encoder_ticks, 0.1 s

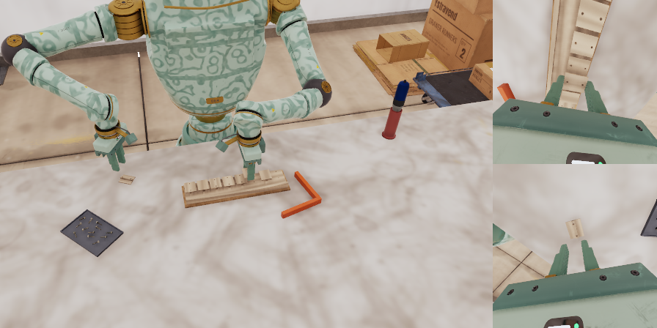R joints 92 77 -106 128 -131 86 -31, 363 -334 823, 0 1 -100, 87 -50 -1, 26. L joints 62 14 -63 94 102 -133 25, 472 47 813, -1 0 -100, -100 -1 1, 40. Torso joints 269. Base. Camera 1365 -165 1711, -71 16 -69, 22 98 0
3099,2923,840,3504,552,3023,1693,26,2752,2211,1329,3115,3207,533,2332,40,269,0,0,2048

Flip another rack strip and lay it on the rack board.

3086,2915,834,3496,539,3013,1701,26,2737,2209,1333,3111,3181,547,2313,30,269,0,0,2048
